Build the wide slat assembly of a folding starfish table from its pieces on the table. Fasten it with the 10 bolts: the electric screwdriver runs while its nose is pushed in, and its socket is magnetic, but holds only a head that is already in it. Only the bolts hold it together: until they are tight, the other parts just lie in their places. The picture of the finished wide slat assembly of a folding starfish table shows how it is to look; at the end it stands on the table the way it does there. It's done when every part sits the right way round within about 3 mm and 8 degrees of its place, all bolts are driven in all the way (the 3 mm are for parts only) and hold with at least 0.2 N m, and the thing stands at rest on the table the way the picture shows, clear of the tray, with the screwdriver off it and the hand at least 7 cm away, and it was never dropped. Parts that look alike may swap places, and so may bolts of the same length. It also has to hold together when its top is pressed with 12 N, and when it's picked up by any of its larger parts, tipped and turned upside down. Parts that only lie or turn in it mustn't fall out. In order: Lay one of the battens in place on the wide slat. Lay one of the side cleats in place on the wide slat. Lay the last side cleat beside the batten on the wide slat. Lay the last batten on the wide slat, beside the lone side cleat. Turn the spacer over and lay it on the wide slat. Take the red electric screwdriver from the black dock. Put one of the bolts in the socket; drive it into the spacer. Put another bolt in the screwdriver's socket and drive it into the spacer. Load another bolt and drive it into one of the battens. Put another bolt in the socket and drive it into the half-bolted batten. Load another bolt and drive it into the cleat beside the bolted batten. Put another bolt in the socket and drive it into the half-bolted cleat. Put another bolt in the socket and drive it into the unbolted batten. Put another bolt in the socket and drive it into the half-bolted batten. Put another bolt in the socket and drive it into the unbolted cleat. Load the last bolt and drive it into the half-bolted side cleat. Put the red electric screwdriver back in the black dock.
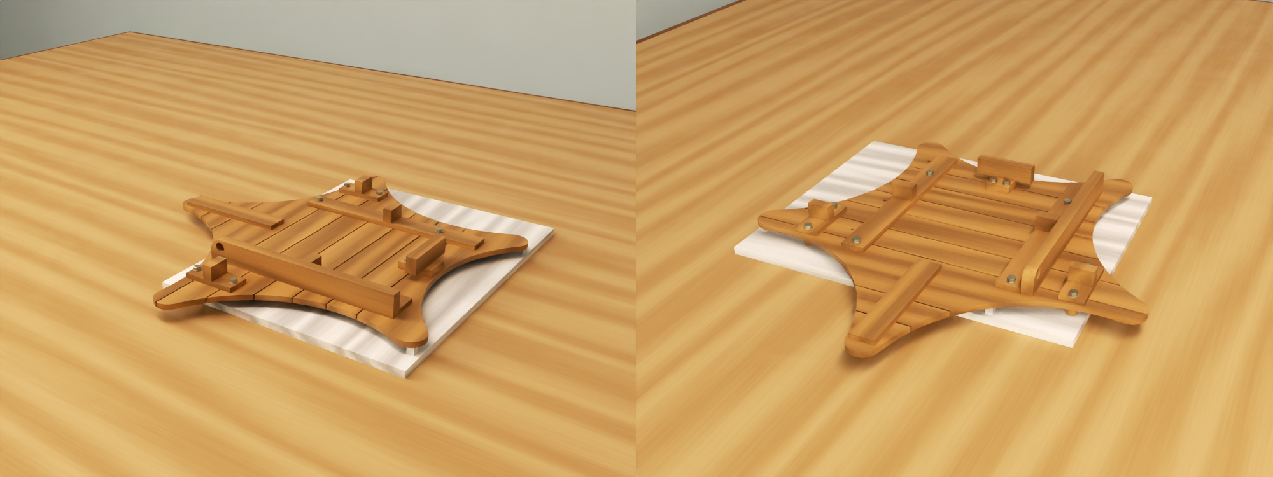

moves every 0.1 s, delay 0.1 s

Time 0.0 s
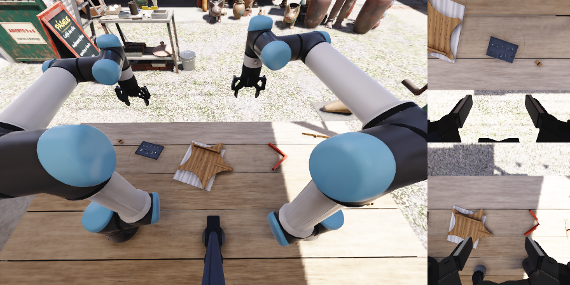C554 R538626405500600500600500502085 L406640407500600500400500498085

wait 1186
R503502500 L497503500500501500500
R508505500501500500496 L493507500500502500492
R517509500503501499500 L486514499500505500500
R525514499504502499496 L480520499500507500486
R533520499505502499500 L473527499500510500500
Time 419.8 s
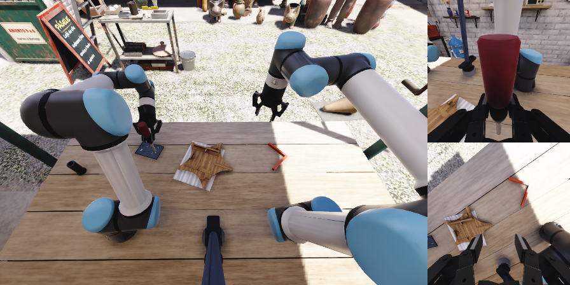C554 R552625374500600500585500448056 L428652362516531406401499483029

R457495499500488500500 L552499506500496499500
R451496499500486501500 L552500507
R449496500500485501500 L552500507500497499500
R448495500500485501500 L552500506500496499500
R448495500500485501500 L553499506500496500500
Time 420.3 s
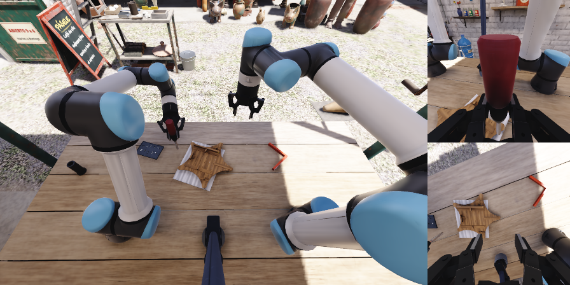C554 R528623373501600500596499471056 L457651366520531407402500479029

R449495500500485501500 L552499507499496500500
R448495499499484501500 L552500507
R451496499499486501500 L549500506500497499500
R458497500500488501500 L543500505500497499500
R467497500500490501500 L533500505500497499500
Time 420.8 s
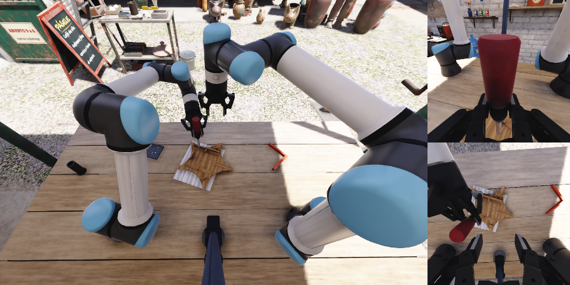C554 R500620373501600500600499498056 L484651369523531408403499475029

R478498500500494501500 L522500504
R488499500500497501500 L513500502
R495500501
R499500500500499501500 L501500501
R500500500 L500500501
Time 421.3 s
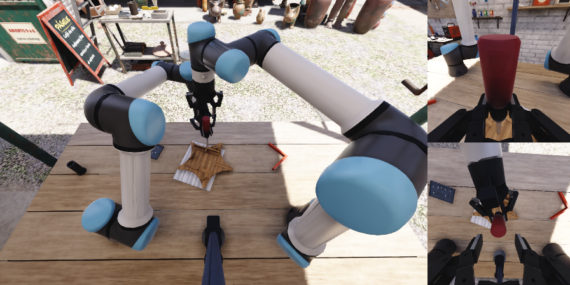C554 R492620373500600500600500507056 L492651370525531408404500473029

hold
hold
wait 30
R500501500
R500505500
R500511500
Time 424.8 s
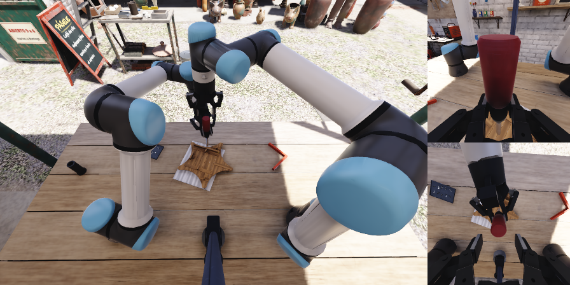C554 R492620373500600500600500507056 L492651370526531408404500473029

R500519500
R500525500
R500524500
R500520500
R500514500
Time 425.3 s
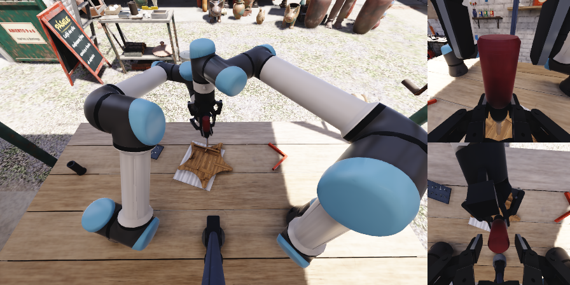C554 R492631373500600500600500507056 L492651370526531408404500473029

R500509500
hold
R500501500500500500460
R500500500500500500460
R500500500500500500460
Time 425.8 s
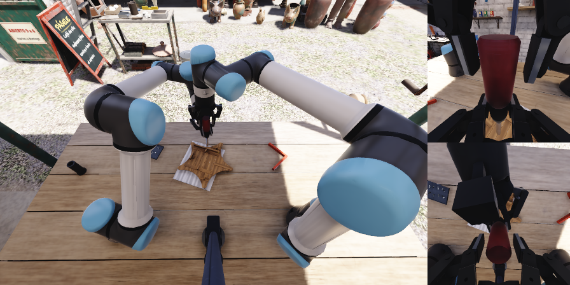C554 R492634373500600500600500507037 L492651370526531408404500473029

R500500500500500500465
hold
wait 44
L500500500500500500528
hold
hold
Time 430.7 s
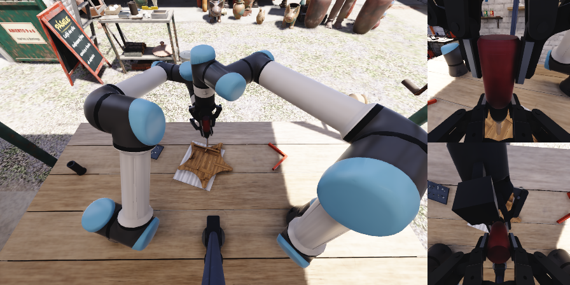C554 R492634373500600500600500507034 L492651370526531408404500473043

hold
hold
L499499503
L498498506
L496496512
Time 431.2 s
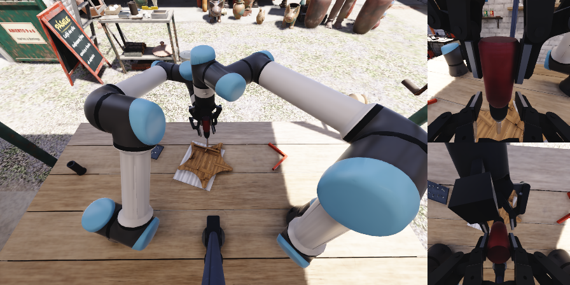C554 R492635373500600500600500507034 L492651371526531408404500473057

L495494518500500500503
L490495523501500501500
L484497523503500501494
L475503520507500502500
L468509515511500503492
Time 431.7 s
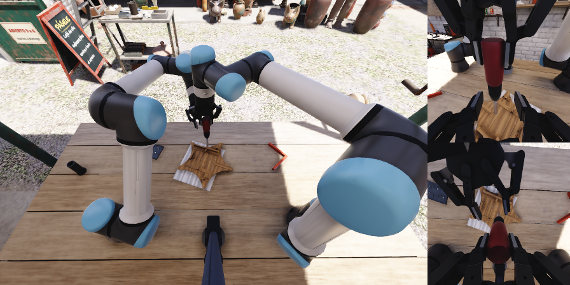C554 R492635373500600500600500507034 L486649382525535410404500473051

L462515510515500504500
L458519506517500505494
L456520504518500505500
L454521504519500505495
L454521504520500506500
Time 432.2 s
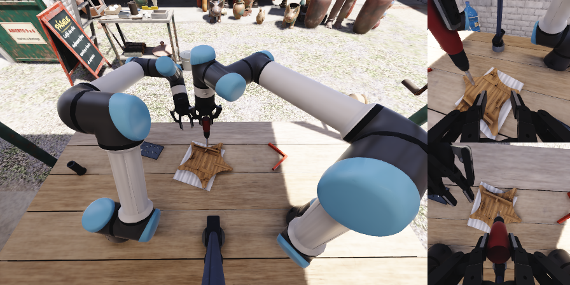C554 R492635373500600500600500507034 L464658386522560423404500472036

L455521504520501506495
L454521504520501506500
L454521504520500506494
L455520504519500506500
L454520505520501506495
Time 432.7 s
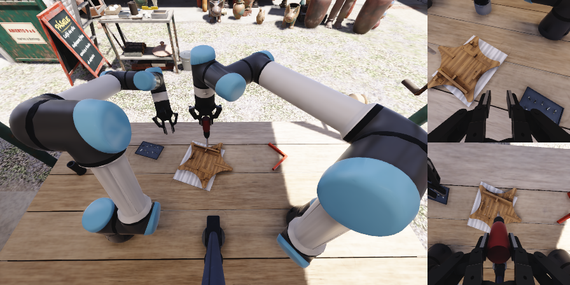C554 R492635373500600500600500507034 L439670389516584448404501472027

L454521505520501506500
L454521504520500506495
L455520504519500506500
L456519504519500507496
L460517504517500506500
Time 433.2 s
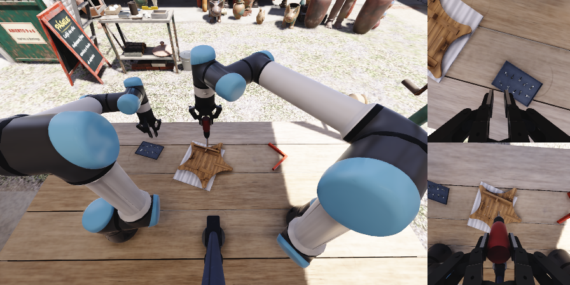C554 R492635373500600500600500507034 L414681391507598479404501472014

L467514503514500505500
L476511502511500504500
L485507501507501503500
L493503501504501502500
L498501500502500501503
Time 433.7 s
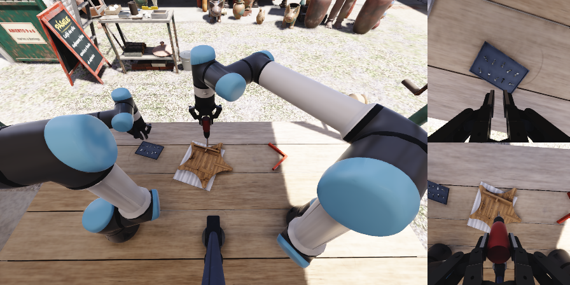C554 R492635373500600500600500507034 L400688393500600499404500473015

L500500500501500500503
L500500500500500500496
hold
hold
hold
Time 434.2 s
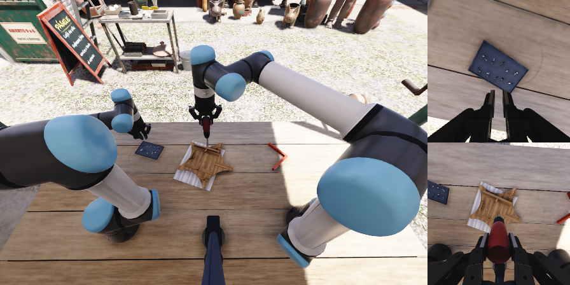C554 R492635373500600500600500507034 L400688393500600500404500473014

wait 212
L500500500500499500500
L500501499500497500500
L501501498500494500500
L502502497500491500500
L502502497500487500500
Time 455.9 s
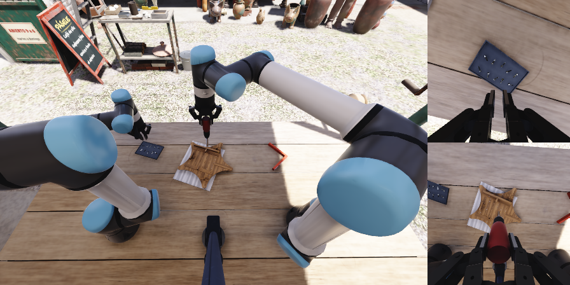C554 R492635373500600500600500507034 L400688392500600500406500466014

L502503496500484500500
L502503495500482500503
L503503495500481500500
L503503495500481500495
L503503494500482500500
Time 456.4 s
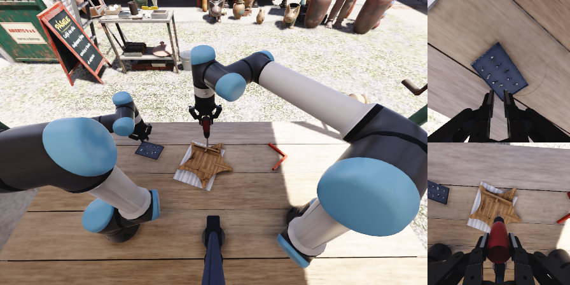C554 R492635373500600500600500507034 L402690390500600500422500438017

L502503494500481500496
L502503495500481500500
L503503495500481500500
L503503495500482500500
L503503495500482500500
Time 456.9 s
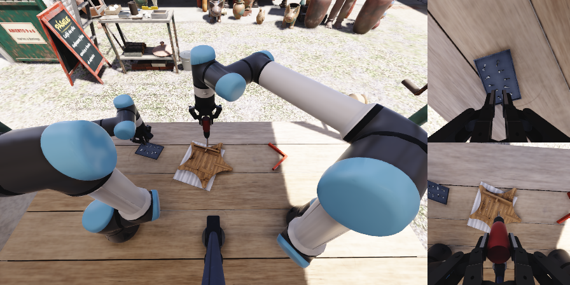C554 R492635373500600500600500507034 L403691387500600500448500414011

L503503495500481500503
L502503495500481500500
L502503495500481500500
L503503495500482500496
L503503495500482500500
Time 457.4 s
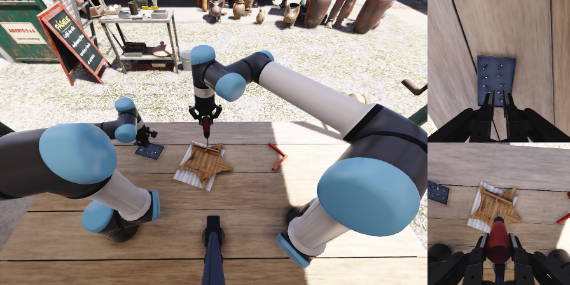C554 R492635373500600500600500507034 L404693384500600500482500402014

L503504495500481500500
L503504494500481500500
L503503495500482500500
L502503496500482500500
L501503497500481500503
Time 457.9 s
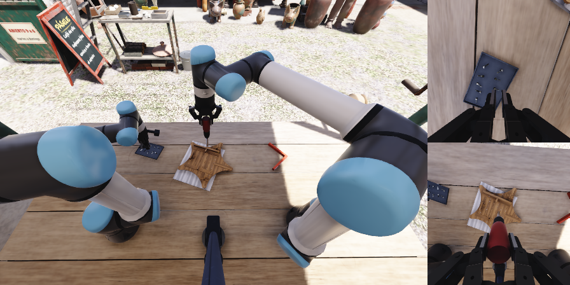C554 R492635373500600500600500507034 L406695381500600500517500402010

L501503498500481500503
L501504499500482500497
L501505499500482500500
L500504499500482500500
L500504500500481500500
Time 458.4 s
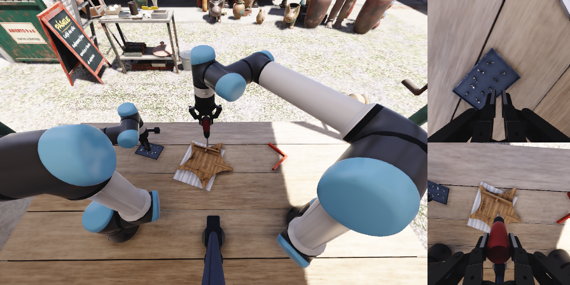C554 R492635373500600500600500507034 L407697380500600499551500414009

L500504500500481500500
L500504500500482500500
L500504500500482500500
L500504500500481500500
L500504500501481500500
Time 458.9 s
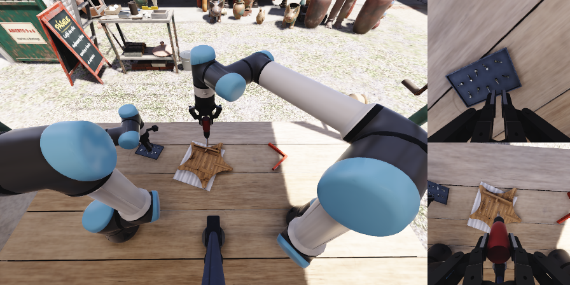C554 R492635373500600500600500507034 L407699380500600499578500437009

L500504500501482500500
L500504500500483500500
L500503500500486500500
L500502500500489500500
L500501500500493500500
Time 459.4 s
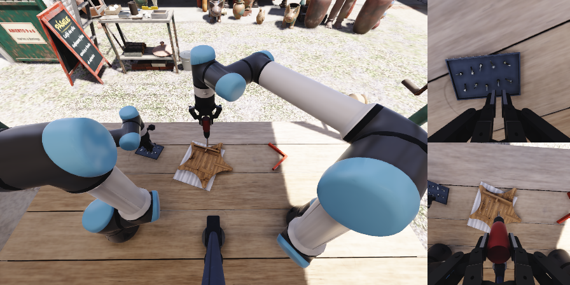C554 R492635373500600500600500507034 L407701380500600500593500464009

L500501500500496500500
hold
hold
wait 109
L500503500
L500508500500501500500
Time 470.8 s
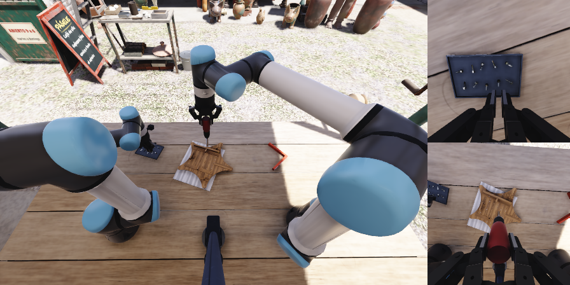C554 R492635373500600500600500507034 L407702380500600500595500470009

L500514500
L500518500
L500515500
L500509500
L500504500
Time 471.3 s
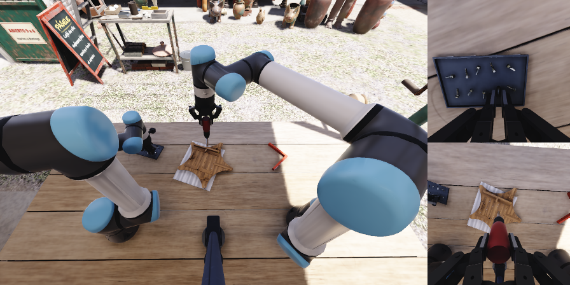C554 R492635373500600500600500507034 L407709381500600500595500469009

L500503500
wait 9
L500501500
hold
L500501500500501500495
L500501500500501500495
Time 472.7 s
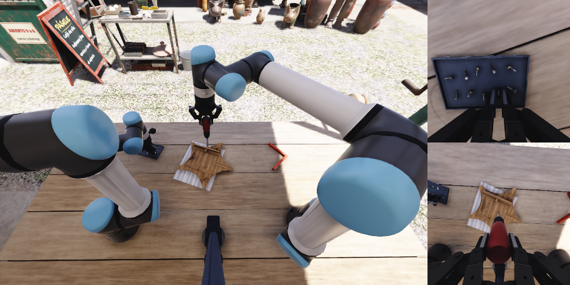C554 R492635373500600500600500507034 L406709381500600500595500468009

hold
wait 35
R499499500500501500500 L500499500
R498499500500503500500 L500497500
R495499500500506500500 L501493500499500499500
R491498500500509500500 L503490499499502498500
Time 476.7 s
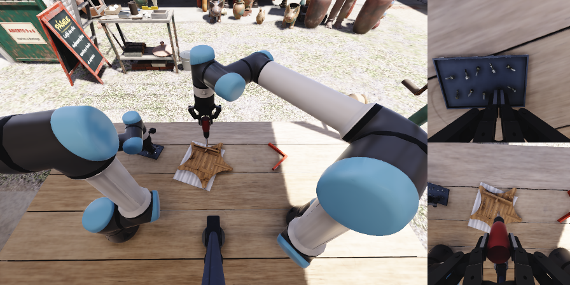C554 R491634373500600500600500504034 L407709381500600500595500468002

R488498500500512500500 L506489499498505497500
R486498500500516501500 L510489499497508495500
R484498500500518501500 L513491499496511492500
R483497500500518500500 L516494499495513490500
R484498500500518500500 L517496499495513489500
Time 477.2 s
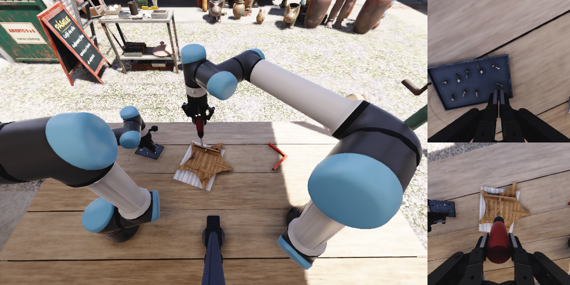C554 R483634373500600500596500473034 L413703380511599493587487453002

R484497500500518500500 L518497498495514489500
R485497501500516500500 L518497498496514488500
R487497501500514500500 L518497498496514487500
R490498500500510501500 L518496498497513487500
R494499500500507501500 L518496498497513487500
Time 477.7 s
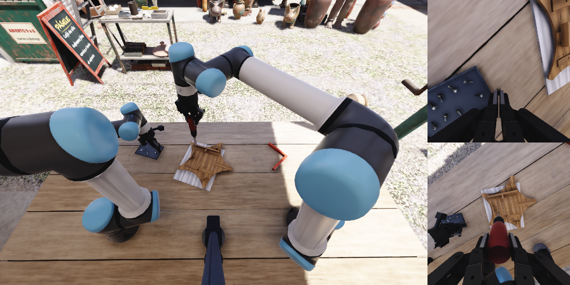C554 R476633373500600500585500448034 L421701379527594482569468436002

R497498500500504500500 L518496498498513487500
L518496499498513486500
R500499500 L517496498499513486500
L517497498499512486500
L518497498500511486500
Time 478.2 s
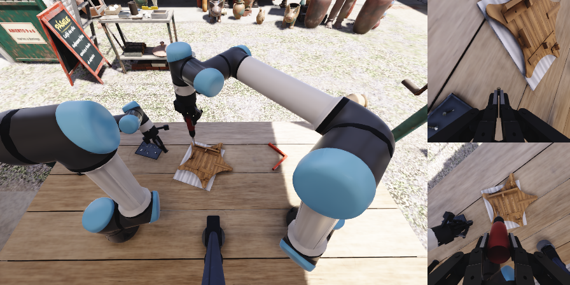C554 R474632373500600500583500444034 L431699378543585470541452423002

L518496499500511485500
L517496498500511484500
L517496498501511484500
L518496498501511484500
L518496499502510484500
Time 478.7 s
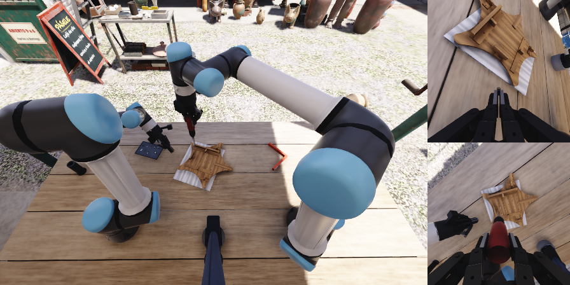C554 R474632373500600500583500444034 L441697377558571461509446416002

L517497499502509484500
L517497498502508484500
L517496498502508484500
L518496498503508483500
L518496499503507483500
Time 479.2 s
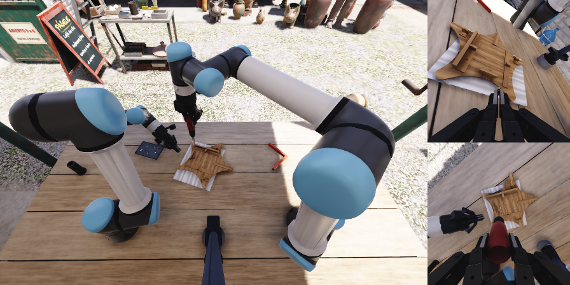C554 R474632373500600500583500444034 L452694376571552452477453415002

L517496499504507483500
L517496499504506483500
L517496498504505482500
L517496498504505482500
L517496499504505483500
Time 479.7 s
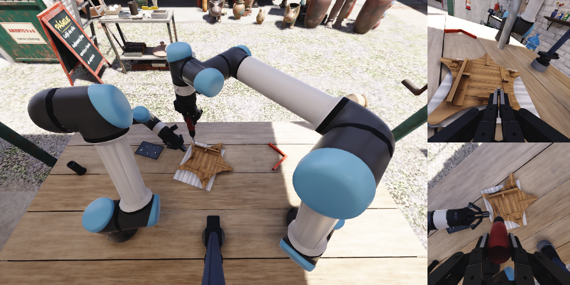C554 R474632373500600500583500444034 L461692375578534448456470415002

L517496499504504483500
L517495499504503482500
L515496498504502483500
L512497499503502486500
L510498500503501489500
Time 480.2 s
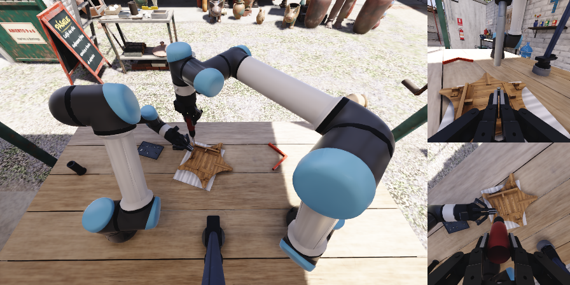C554 R474632373500600500583500444034 L470690375582513444445494417002

L507499499502501493500
L503499499500500496500
hold
L500500500500500500500
hold
